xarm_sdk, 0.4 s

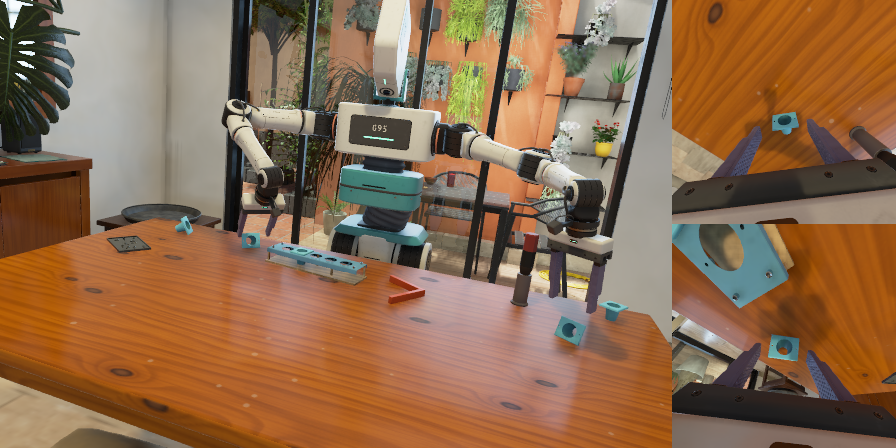R 312 -343 62, -42 -41 -81, 70 -72 0, 84. L 495 606 108, -12 9 -99, -59 -81 0, 84. Base. Camera 1725 430 500, -92 -32 -23, -35 93 10
right.set_servo_cartesian([312.2, -342.8, 62.2, -179.7, 35.8, 44.5])
right.set_gripper_position(559)
left.set_servo_cartesian([494.8, 606.2, 108.4, -180.0, 8.8, -36.2])
left.set_gripper_position(560)
base.move(0.0, 0.0, 0.0)

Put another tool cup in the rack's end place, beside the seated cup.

right.set_servo_cartesian([300.5, -355.0, 39.5, -179.8, 35.7, 44.5])
left.set_servo_cartesian([494.8, 605.9, 108.0, -180.0, 8.8, -36.2])
